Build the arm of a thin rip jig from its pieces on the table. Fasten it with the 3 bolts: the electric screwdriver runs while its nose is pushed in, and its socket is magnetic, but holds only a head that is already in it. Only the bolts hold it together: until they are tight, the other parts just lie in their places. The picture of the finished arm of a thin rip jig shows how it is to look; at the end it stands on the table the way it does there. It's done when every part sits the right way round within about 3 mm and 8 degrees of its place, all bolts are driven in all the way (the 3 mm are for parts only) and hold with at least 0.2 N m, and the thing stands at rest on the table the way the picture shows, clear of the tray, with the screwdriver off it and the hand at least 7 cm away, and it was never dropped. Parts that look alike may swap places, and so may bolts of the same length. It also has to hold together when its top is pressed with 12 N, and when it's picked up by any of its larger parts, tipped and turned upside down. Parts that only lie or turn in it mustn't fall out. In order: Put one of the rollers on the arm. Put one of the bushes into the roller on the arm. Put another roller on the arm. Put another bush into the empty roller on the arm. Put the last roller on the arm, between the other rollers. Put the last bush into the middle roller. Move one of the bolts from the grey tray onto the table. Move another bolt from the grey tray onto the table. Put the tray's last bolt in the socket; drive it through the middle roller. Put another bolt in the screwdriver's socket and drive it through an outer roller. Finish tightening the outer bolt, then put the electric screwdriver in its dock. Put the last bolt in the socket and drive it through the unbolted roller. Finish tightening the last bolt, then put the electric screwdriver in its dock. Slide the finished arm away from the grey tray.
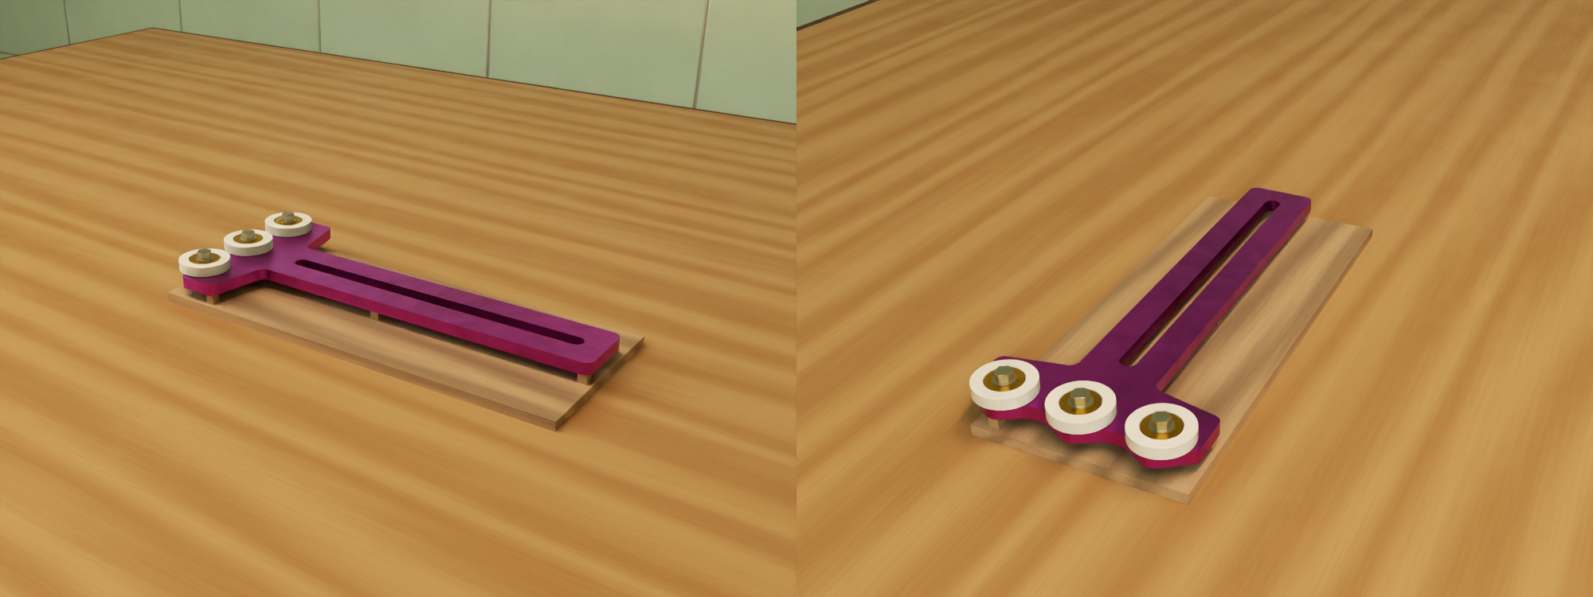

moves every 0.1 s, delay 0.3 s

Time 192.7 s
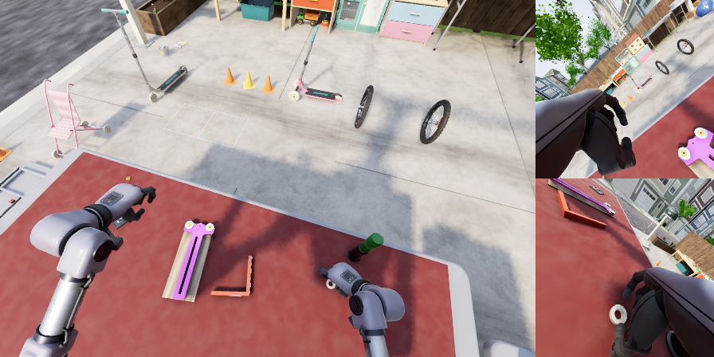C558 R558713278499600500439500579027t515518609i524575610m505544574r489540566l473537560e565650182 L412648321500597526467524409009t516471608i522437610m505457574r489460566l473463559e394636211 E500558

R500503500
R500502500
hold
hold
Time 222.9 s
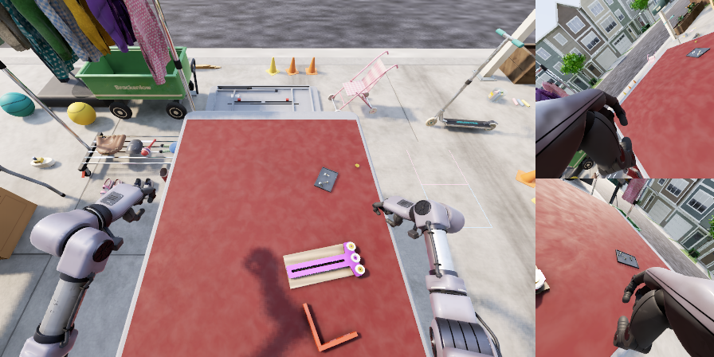C558 R605701329499600500450500587013t515527608i523567609m505543574r489540566l473538559e590640236 L405652322500597526464524410009t516471608i522437610m505457574r489460566l473463559e384640212 E500558

hold
hold
hold
hold
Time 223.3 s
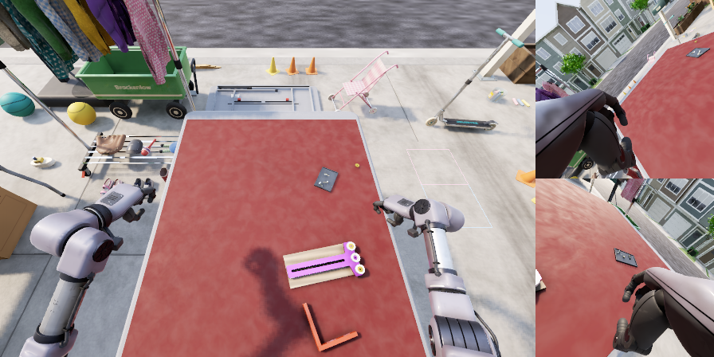C558 R605701330500600500451500587015t515525608i523567610m505544574r489540566l473538560e589640237 L405652322501597526464524410009t516471608i522437610m505457574r489460566l473463559e384639212 E500558

B500499501
B501494505
B503485512
B505474521
B508464530
B510456537
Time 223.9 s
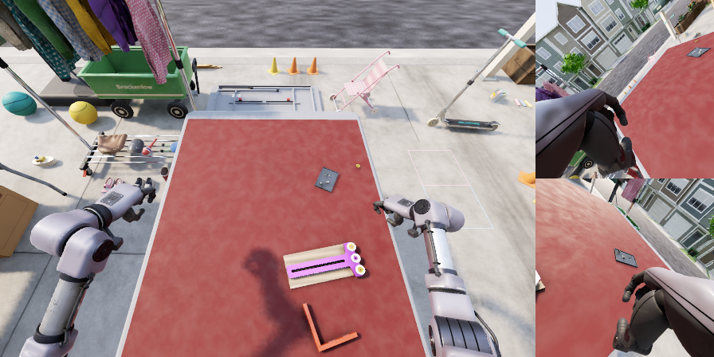C558 R605701330500600500450500587015t515525608i523567610m505544574r489540566l473538560e590640237 L405652321500597526465524410009t516471608i522437610m505457574r489460566l473463559e385639212 E500558

B511449543
B513443547
B514439551
B515437553
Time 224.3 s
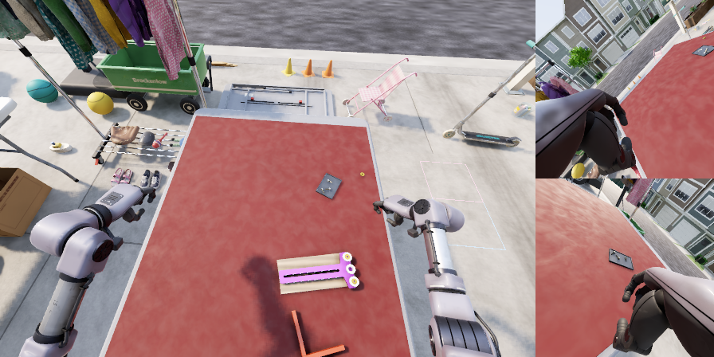C558 R614699334500600500448500586015t515525608i523567610m505544574r489540566l473538560e598637238 L413650320500597526467524409009t516471608i522437610m505457574r489460566l473463559e394637212 E500558

B515437554
B515436554
B514439551
B514441550
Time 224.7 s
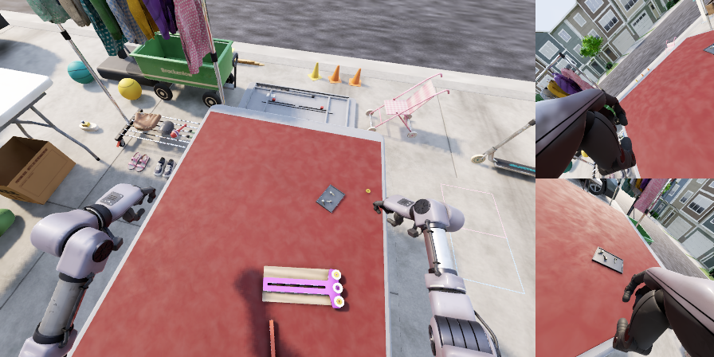C558 R610698334500600500449500586015t515525608i523567610m505544574r489540566l473538560e593637238 L409650321500597526466524409009t516471608i522437610m505457574r489460566l473463559e388636213 E500558

B512448544
B510454539
B508462532
B506471524
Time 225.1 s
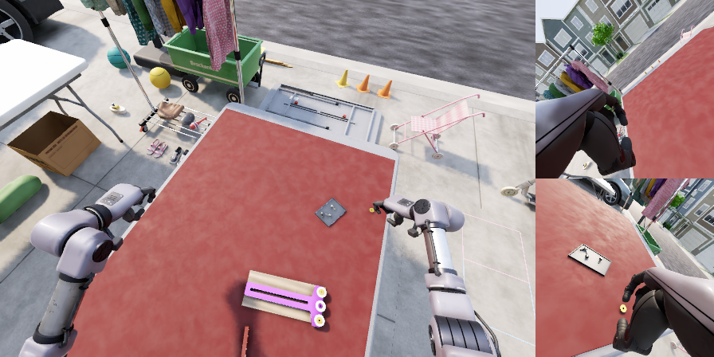C558 R610698333500600500448500585015t515525608i523567610m505544574r489540566l473538560e594637237 L410650317500597526468525409009t516471608i522437610m505457574r489460566l473463559e390637208 E500558

B504480517
B502491508
hold
hold
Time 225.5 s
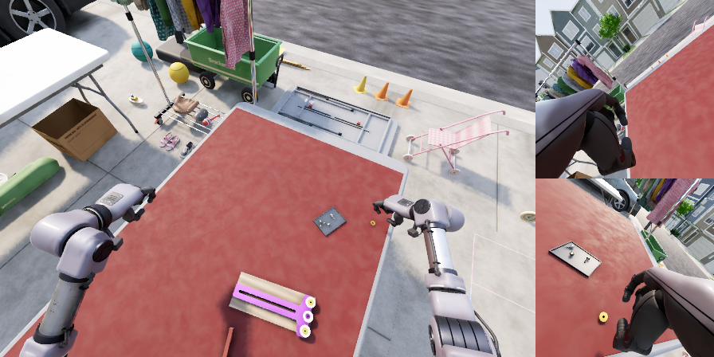C558 R611693331500600500449500586015t515525608i523567610m505544574r489540566l473538560e596632236 L411644318500597526466525409009t516471608i522437610m505457574r489460566l473463559e391632209 E500558

hold
hold
hold
hold
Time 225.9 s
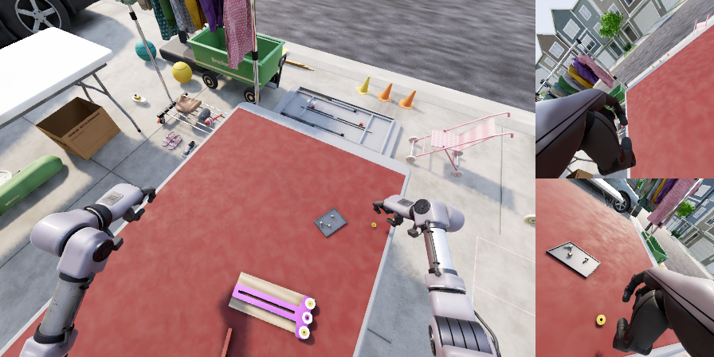C558 R610693329500600500450500586015t515525608i523567610m505544574r489540566l473538560e596632236 L410644318500597526466524409009t516471608i522437610m505457574r489460566l473463559e392632209 E500558

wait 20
R500502500
R499506499
R497512499
R496521498
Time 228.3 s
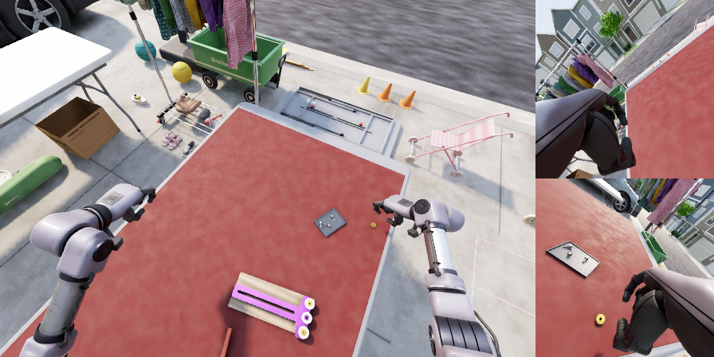C558 R611693329500600500450500586015t515525608i523567610m505544574r489540566l473538560e596632236 L410644318500597526466524409009t516471608i522437610m505457574r489460566l473463559e391632209 E500558

R495526497
R495527497
R497523498
R498517499
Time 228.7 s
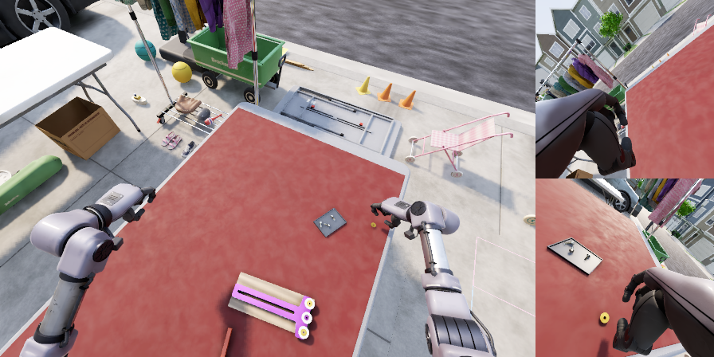C558 R610698329500600500450500586015t515525608i523567610m505544574r489540566l473538560e594632237 L410644318500597526466524409009t516471608i522437610m505457574r489460566l473463559e391632209 E500558

R499512500
R500509500
R501507500
R500505500
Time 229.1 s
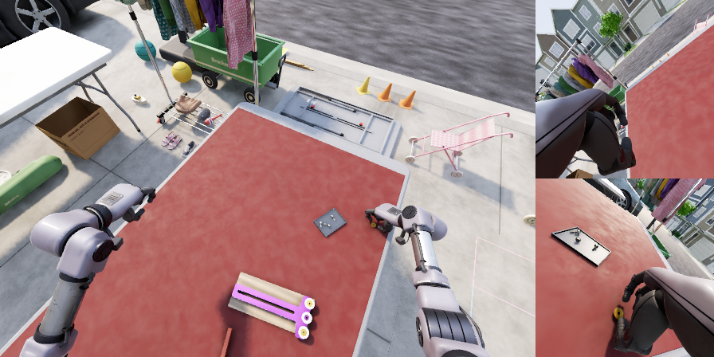C558 R608709328500600500450500586015t515525608i523567610m505544574r489540566l473538560e591632240 L410644318500597526466524409009t516471608i522437610m505457574r489460566l473463559e391632209 E500558

R500503500
hold
hold
hold
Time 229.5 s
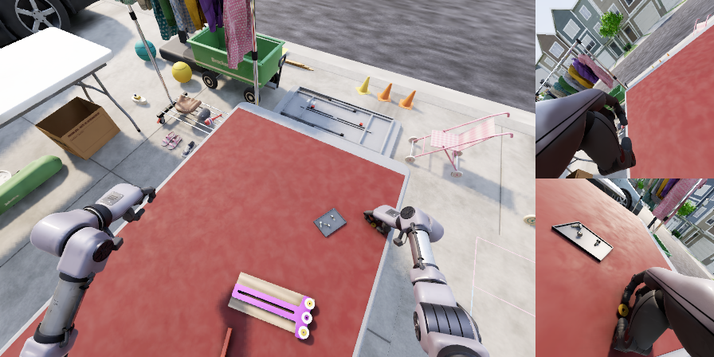C558 R608712328500600500450500586015t515525608i523567610m505544574r489540566l473538560e590632242 L410644318500597526466524409009t516471608i522437610m505457574r489460566l473463559e391632209 E500558

hold
Ri500501500
hold
hold
hold
Ri500501501
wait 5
Rt500501500i500499500
Rt500502500i500498500m500500499r500500499l500500499
R499499500t500503499i500497499m500500497r500500497l500500497
hold
Rt500502499m500500497r500500497l500500498
Ri500499500m500500497r500500497l500500498
Rt500501500m500500497
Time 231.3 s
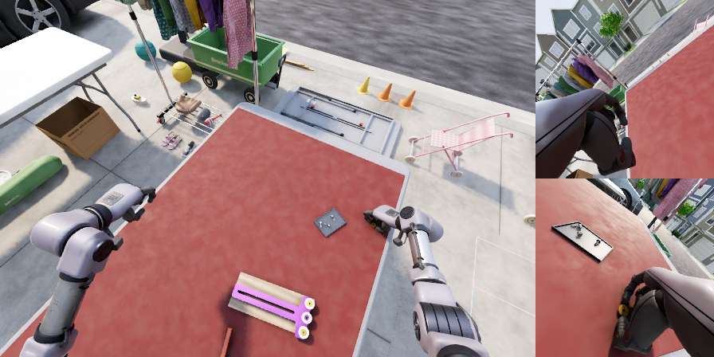C558 R608712328500600500450500586012t516527608i523565609m505544572r489540564l473538558e590632242 L410644318500597526466524409009t516471608i522437610m505457574r489460566l473463559e391632209 E500558

Rt500501500i500499500m500500497r500501498l500501498
Rt500501500i500498500
Rt500502500
hold
Rt500502500i500499500
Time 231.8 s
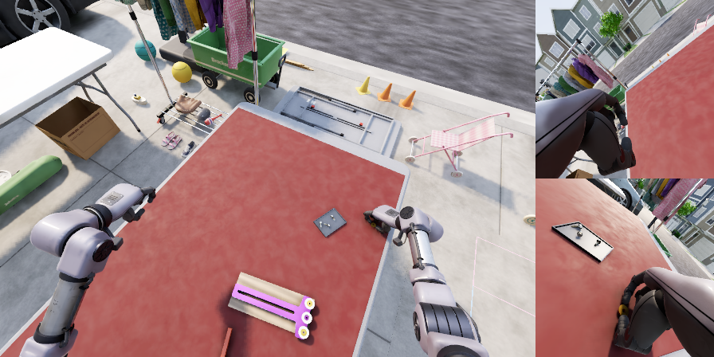C558 R608712328500600500450500586009t516529607i522564608m505544568r488541560l473538555e590632242 L410644318500597526466524409009t516471608i522437610m505457574r489460566l473463559e391632209 E500558

Ri500499500
hold
Rt500502500i500498500
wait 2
Rt500502500
Ri500498500
hold
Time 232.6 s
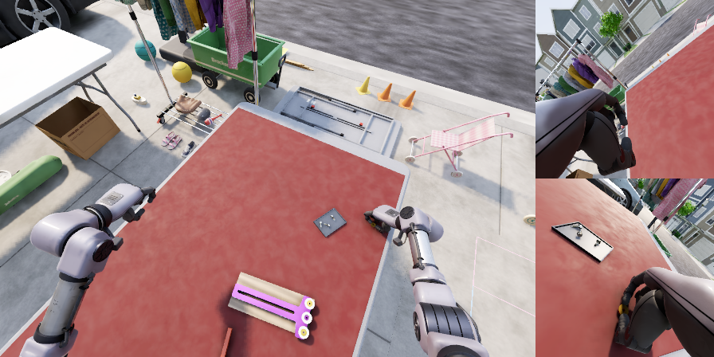C558 R608712328500600500450500586006t515532608i522561609m505544567r488541560l473539554e590632242 L410644318500597526466524409009t516471608i522437610m505457574r489460566l473463559e391632209 E500558

Rt501503499
Ri500498499
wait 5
R500500500
R500499500
R500497499t500502500
R498493499t500502500
R497489499
R493487500i500498500
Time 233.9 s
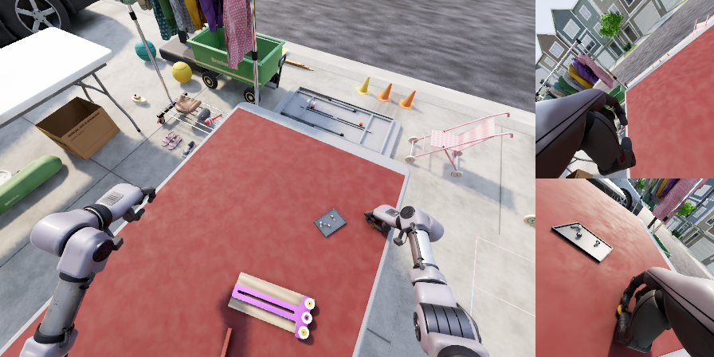C558 R608711328500600500450500586004t516533607i522560609m505544567r488541560l473539554e590632242 L410644318500597526466524409009t516471608i522437610m505457574r489460566l473463559e391632209 E500558

R487487499t500502499
R479486498
R473486497t500503499i500497499
R467486496
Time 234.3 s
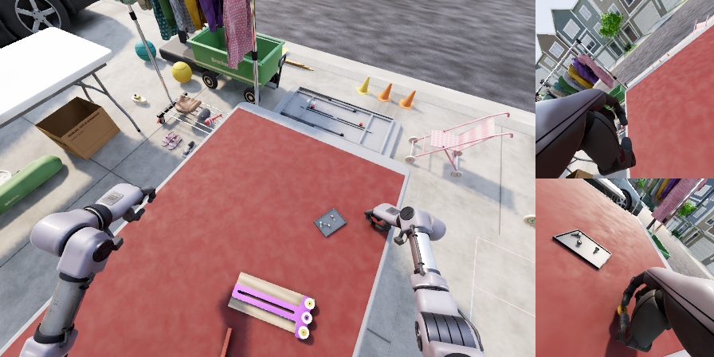C558 R606706328500600500450500586003t516533608i522560609m505544567r488541560l473539554e591634238 L410644318500597526466524409009t516471608i522437610m505457574r489460566l473463559e391632209 E500558

R461488496
R456489496
R455490495500499501500t501503499
R459491495
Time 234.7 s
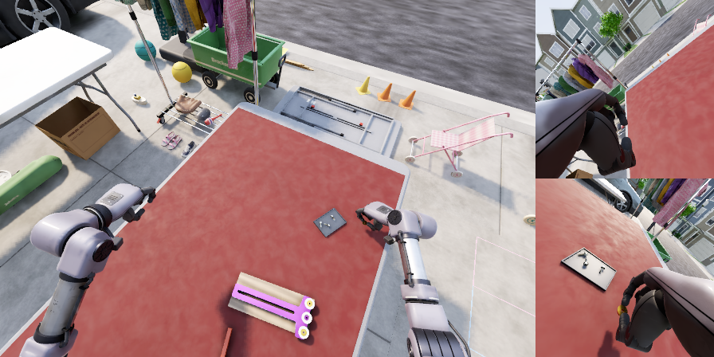C558 R593700326500600500450500586003t515534608i522559609m505544567r488541560l473539554e587639231 L410644318500597526466524409009t516471608i522437610m505457574r489460566l473463559e391632209 E500558

R463492496
R469493498
R475494498
R482496498
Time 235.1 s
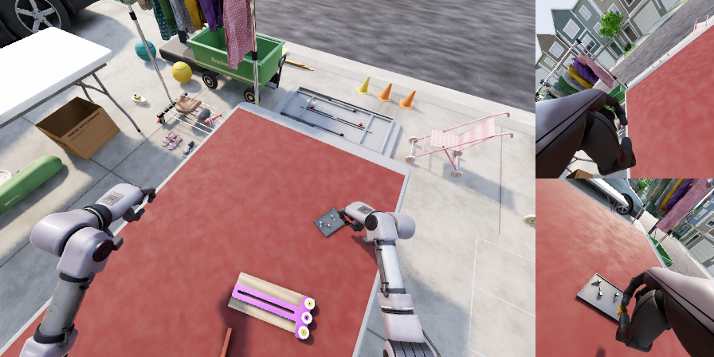C558 R574696324500600500449500586003t515534608i522559609m505544567r488541560l473539554e575644226 L410644318500597526466524409009t516471608i522437610m505457574r489460566l473463559e391632209 E500558

R487498498
R493499499
hold
hold
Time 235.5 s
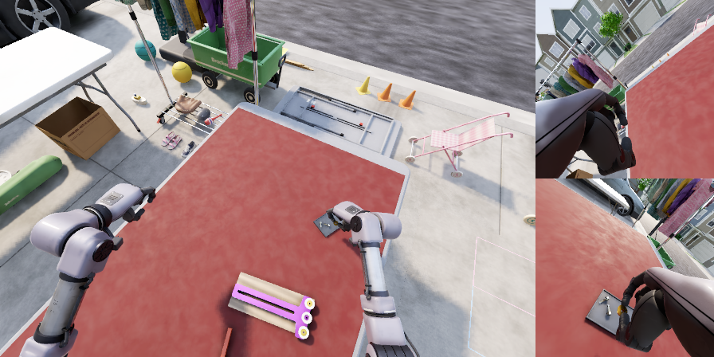C558 R564693323499600500449500586003t515534608i522559609m505544567r488541560l473539554e566646224 L410644318500597526466524409009t516471608i522437610m505457574r489460566l473463559e392632209 E500558

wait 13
B499500501
B494498505
B486495513
R500501498 B477492522
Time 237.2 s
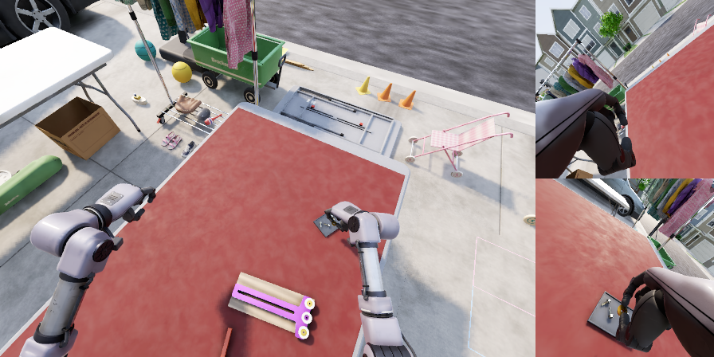C558 R563693323499600500449500586003t515534608i522559609m505544567r488541560l473539554e565646224 L410644318500597526466524409009t516471608i522437610m505457574r489460566l473463559e391632209 E500558

B469488530
Rt502503499 B462485536
B455482543
B450480548
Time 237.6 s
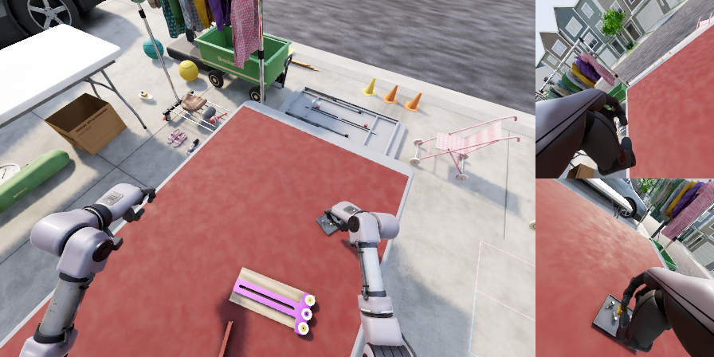C557 R558699325499600500448500585003t515534608i522559609m505544567r488541560l473539554e560653226 L405651318500597526467524409009t516471608i522437610m505457574r489460566l473463559e387638208 E500558

Rt501503499 B444478554
B441477557
B438475560
B436474561
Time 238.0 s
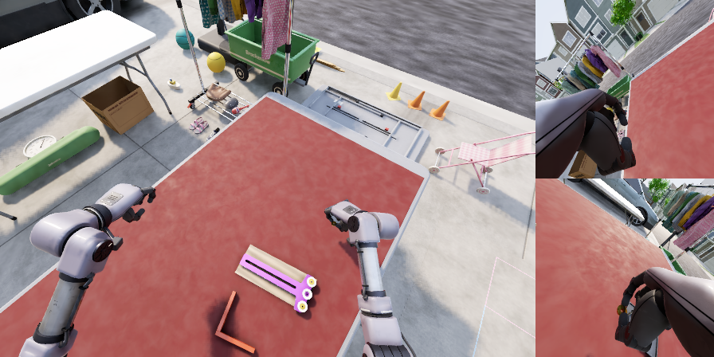C558 R561697323499600500447500585003t516534608i522559609m505544567r488541560l473539554e565650224 L408648314500597526468524408009t516471608i522437610m505457574r489460566l473463559e392635203 E500558

B437474560
B439474560
B441475558
Rt500503499 B443477555
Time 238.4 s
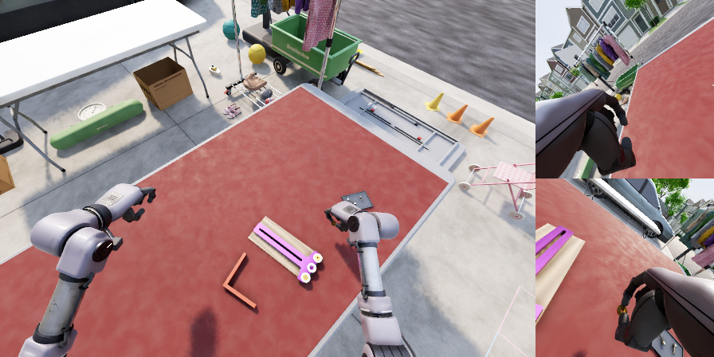C558 R558698324500600500447500585003t516534608i522559609m505544567r488541560l473539554e561651225 L405649316500597526467524409009t516471608i522437610m505457574r489460566l473463559e388636207 E500558

B447479551
B453482545
B460485538
B468488532
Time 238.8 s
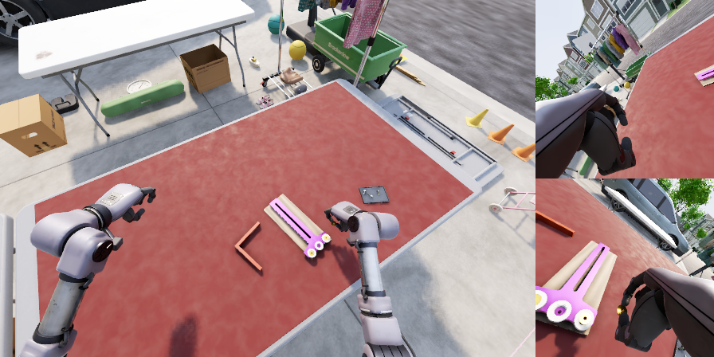C558 R560704321500600500447500585003t516534608i522559609m505544567r488541560l473539554e564658223 L408656312500597526468525408009t516471608i522437610m505457574r489460566l473463559e392643202 E500558

B475490525
B483493517
B491497508
hold
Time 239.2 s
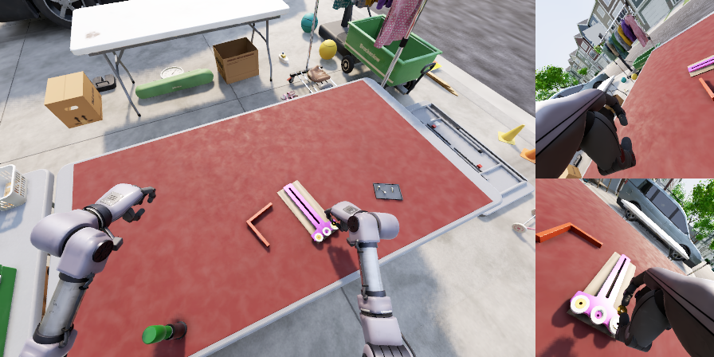C559 R556703320500600500448500585003t515534608i522559609m505544567r488541560l473539554e559656221 L404654313500597526467524409009t516471608i522437610m505457574r489460566l473463559e386641203 E500558

hold
hold
hold
hold
